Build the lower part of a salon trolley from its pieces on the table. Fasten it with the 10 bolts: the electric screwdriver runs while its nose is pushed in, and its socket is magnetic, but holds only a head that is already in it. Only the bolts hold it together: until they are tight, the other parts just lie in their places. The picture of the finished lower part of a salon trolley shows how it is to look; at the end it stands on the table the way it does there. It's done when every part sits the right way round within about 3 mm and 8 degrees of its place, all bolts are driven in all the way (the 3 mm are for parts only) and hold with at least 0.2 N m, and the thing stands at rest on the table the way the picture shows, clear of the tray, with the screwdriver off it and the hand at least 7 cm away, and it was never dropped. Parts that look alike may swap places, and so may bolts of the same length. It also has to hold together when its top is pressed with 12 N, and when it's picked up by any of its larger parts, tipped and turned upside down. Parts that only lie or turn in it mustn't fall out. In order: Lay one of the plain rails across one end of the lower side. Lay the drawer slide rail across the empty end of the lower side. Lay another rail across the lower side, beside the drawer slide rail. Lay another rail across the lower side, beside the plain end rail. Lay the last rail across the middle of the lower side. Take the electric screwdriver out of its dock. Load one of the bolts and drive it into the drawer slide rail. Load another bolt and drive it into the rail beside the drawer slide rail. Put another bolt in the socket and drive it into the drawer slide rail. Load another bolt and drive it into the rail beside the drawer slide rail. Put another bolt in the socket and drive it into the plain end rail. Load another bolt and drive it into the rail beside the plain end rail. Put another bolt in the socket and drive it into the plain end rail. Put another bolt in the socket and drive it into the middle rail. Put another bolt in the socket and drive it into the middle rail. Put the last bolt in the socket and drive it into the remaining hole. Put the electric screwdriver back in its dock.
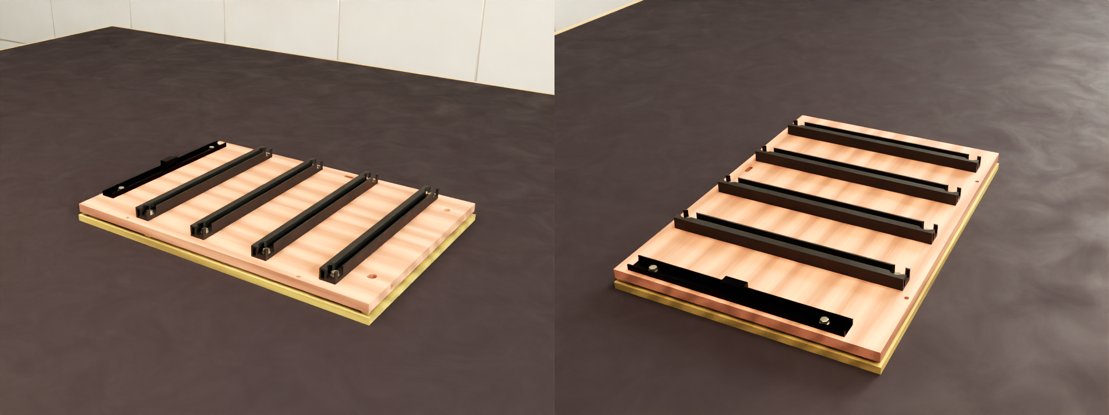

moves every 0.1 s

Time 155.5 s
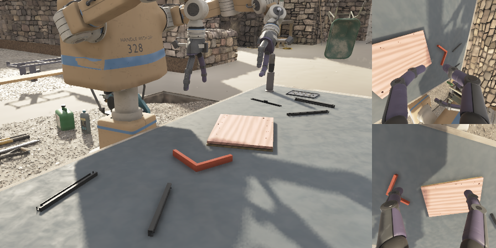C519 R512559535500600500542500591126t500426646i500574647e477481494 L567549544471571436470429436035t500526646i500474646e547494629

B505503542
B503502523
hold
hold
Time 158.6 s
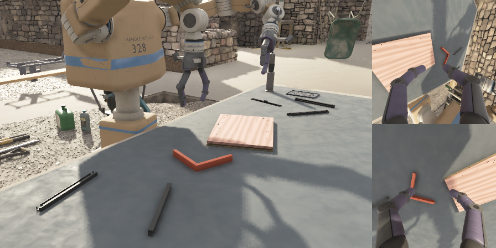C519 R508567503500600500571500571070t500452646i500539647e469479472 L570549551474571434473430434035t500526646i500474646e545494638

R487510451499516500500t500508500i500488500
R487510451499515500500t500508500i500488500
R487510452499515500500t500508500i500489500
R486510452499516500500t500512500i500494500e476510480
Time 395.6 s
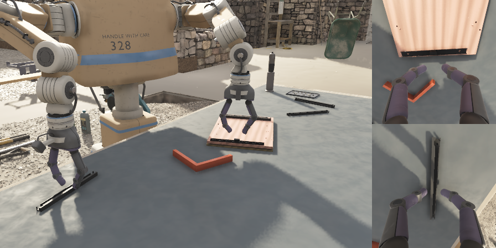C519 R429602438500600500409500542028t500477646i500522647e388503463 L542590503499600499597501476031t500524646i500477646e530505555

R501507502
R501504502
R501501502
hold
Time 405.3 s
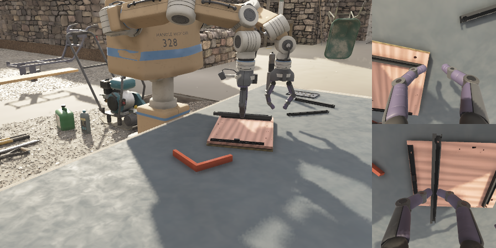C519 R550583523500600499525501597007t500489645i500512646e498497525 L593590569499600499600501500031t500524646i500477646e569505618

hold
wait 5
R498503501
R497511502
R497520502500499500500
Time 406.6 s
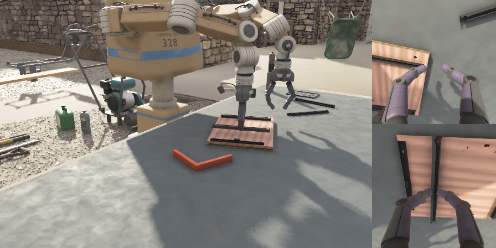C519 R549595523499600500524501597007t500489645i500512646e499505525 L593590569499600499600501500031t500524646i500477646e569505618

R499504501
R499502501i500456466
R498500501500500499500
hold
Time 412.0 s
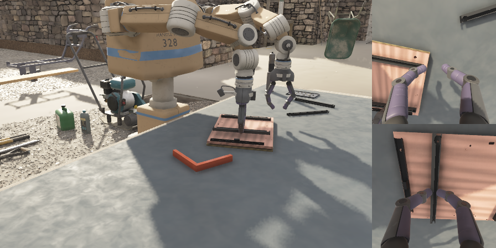C519 R550597523500600500524500597007t500488645i500512645e499507525 L593590569499600499600501500031t500524646i500477646e569505618

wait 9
R498499501
R498500500
R498501500
R498503499
R499505499501500500500
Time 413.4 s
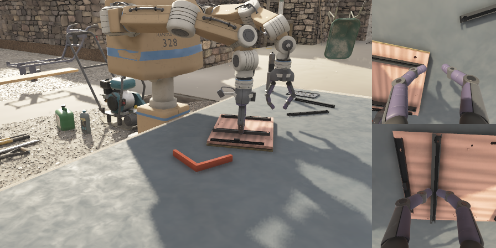C519 R550598523500600500524500597007t500488645i500512645e499507525 L593590569499600499600501500031t500524646i500477646e569505618

R499505500
R498503500
R497501500
R497500501
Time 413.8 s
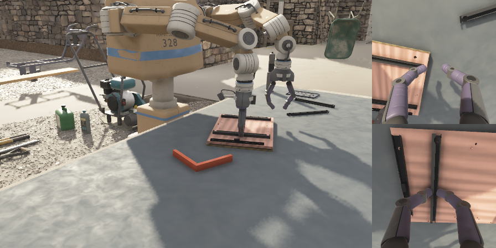C519 R550600522500600501524499597007t500489645i500512645e499509525 L593590569499600499600501500031t500524646i500477646e569505618

hold
R498500501
hold
hold
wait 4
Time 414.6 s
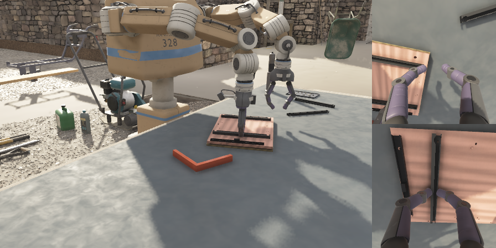C519 R550600522500600500524500597007t500489645i500512645e499509525 L593590569499600499600501500031t500524646i500477646e569505618

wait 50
Rt500518492i500470483
Rt500503499i500494498
Rt500498500i500501500
Rt500496500i500503500
Rt500496500i500503500
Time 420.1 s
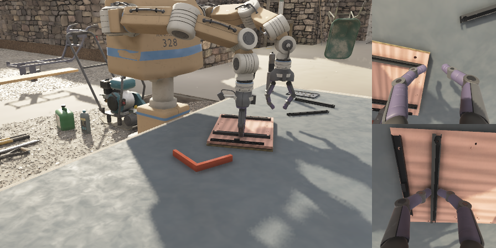C519 R550600522500600500524500597011t500487645i500515646e499509525 L593590569499600499600501500031t500524646i500477646e569505618

hold
Rt500497500i500502500
Rt500497501i500502500
Rt500491501i500508500
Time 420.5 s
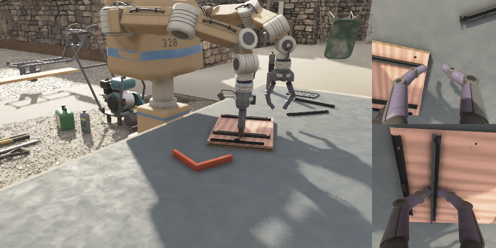C519 R550600522500600501524499597015t500485645i500516645e499509525 L593590569499600499600501500031t500524646i500477646e569505618

R497498501t500489501i500510501
R497497501t500487501i500509501
R498496501t500491501i500503501
R498493501t500499500
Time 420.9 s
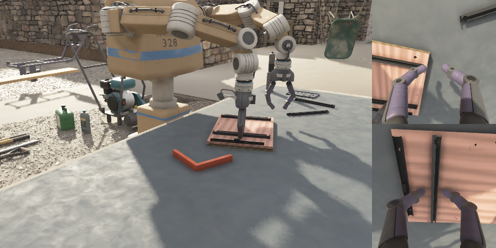C519 R550600522500600500524500597037t500472646i500525646e499508525 L593590569499600499600501500031t500524646i500477646e569505618

R498487501t500503500i500499500
R498482501t500504500
R498480501
R498482501
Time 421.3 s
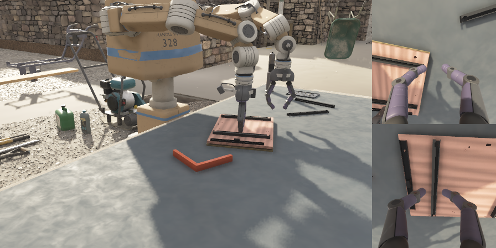C519 R549594522500600500524500597033t500475646i500524647e498504524 L593590569499600499600501500031t500524646i500477646e569505618

R499487501
R499492501
hold
R498497501
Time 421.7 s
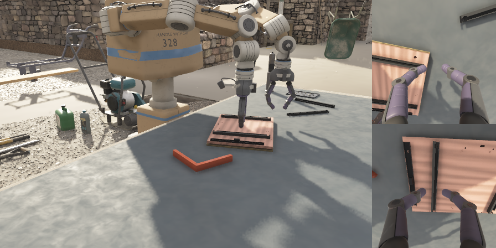C519 R550590522500600501524499597032t500475646i500524646e498502524 L593590569499600499600501500031t500524646i500477646e569505618

R498498501
hold
hold
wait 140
B500500498
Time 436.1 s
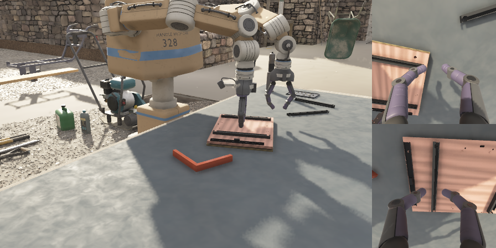C519 R550590522500600501524499597032t500475646i500524646e498502524 L593590569499600499600501500031t500524646i500477646e569505618

B499499487
B498498469
B496498453
B495497443
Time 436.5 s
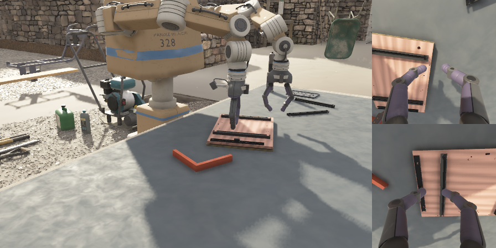C519 R540590517500600500532500595032t500475646i500524646e488502522 L587590560499600499600501492031t500524646i500477646e567505610

B495497440
B496497445
B497498459
L500499503 B498498475
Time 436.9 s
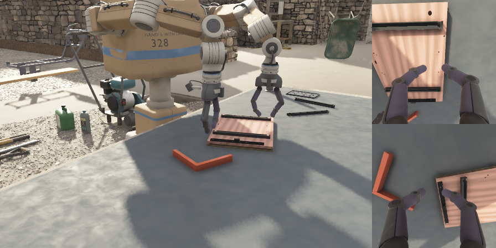C519 R522590508500600501545499589032t500475646i500524646e471502522 L574590545499600499598501478031t500524646i500477646e561505596

hold
hold
hold
hold
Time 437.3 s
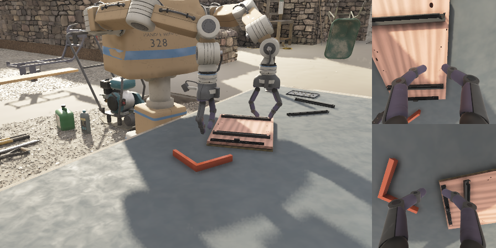C519 R519590507500600501547499588032t500475646i500524646e469502522 L572590542499600499597501475031t500524646i500477646e560505595

hold
hold
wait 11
Lt500498500i500501500
L502498505500501500500t500496499i500504499
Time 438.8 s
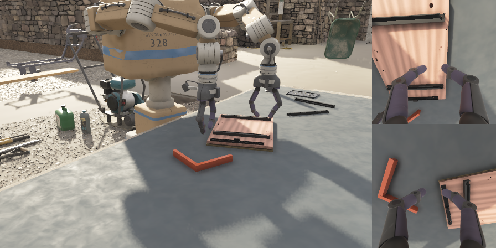C519 R519590507500600501547499588032t500475646i500524646e469502522 L572590542499600499597501475030t500523646i500477646e561505595

L506498509500504500500t500492498i500511497
L513498517500508500500t500501500i500501500
L520498525500511500500t500502501
L527497531499514500500i500495502
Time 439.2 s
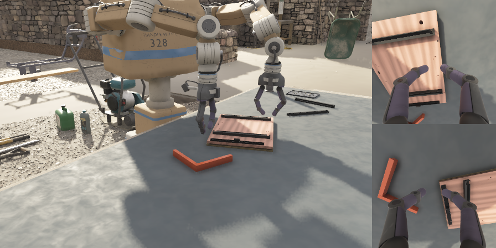C519 R519590507500600501547499588032t500475646i500524646e469502522 L579590549499600499593501463025t500522646i500480646e569502600

L532496534500517500500
L535495537500519500500
L538495539500520500500
L536496539500520500500
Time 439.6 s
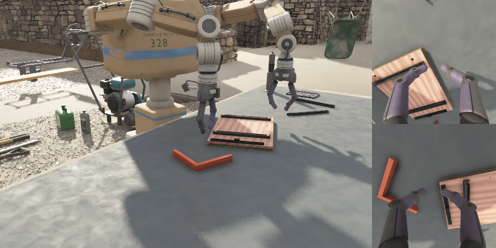C519 R519590507500600500547499588032t500475646i500524646e469502522 L594589565499600499579500439027t500522646i500479647e585497614

L536496539500520499500
L536496537500519499500e518499526
L537497536501519500500
L537497535501520500500e512504521
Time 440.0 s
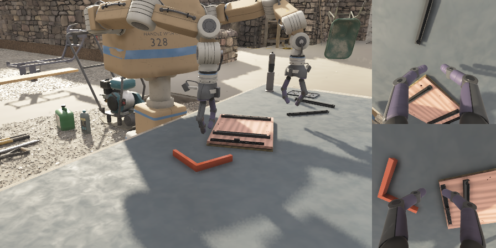C519 R519590508500600500547500588032t500475646i500524646e469502522 L610588580499600499558500419027t500522646i500478647e593495627

L537497534500520499500
L536498534500519499500e510506518
L536499534500519499500e509509515
L531505532501517499500
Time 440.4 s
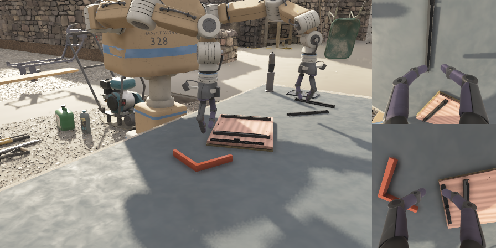C519 R519590507500600500547500588032t500475646i500524646e469502522 L625588592499600499537499407027t500522646i500479647e598497637

L524510526501514499500
L515510515500509499500e502515501
L507512508
L501509503
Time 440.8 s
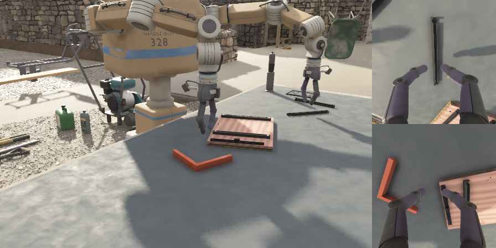C519 R519590508500600500547500588032t500475646i500524646e469502522 L633594600499600500523500403027t500522646i500478647e600502639

hold
hold
hold
hold
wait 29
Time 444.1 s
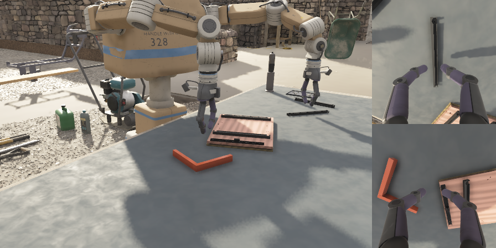C519 R519590508500600500547500588032t500475646i500524646e469502522 L633594600500600499524500403027t500522646i500478647e600503639

L499501501
L499506500
L499512500
L499517499500501500500
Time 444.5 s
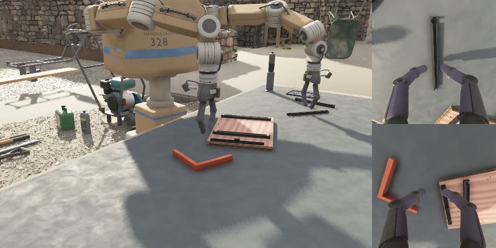C519 R519590507500600500547500588032t500475646i500524646e469502522 L633598600500600500524500403027t500522646i500478647e600505638

L498517500
L498514500e498517493
L498509501
L499504502
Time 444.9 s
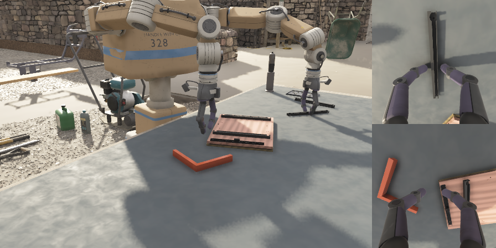C519 R519590508500600500547500588032t500475646i500524646e469502522 L633604600499600500523500403027t500522646i500478647e599511636

hold
hold
hold
hold
Li500499500
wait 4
L498499501t500501500
Li500499500
hold
L498500501
Lt500495500i500504500
hold
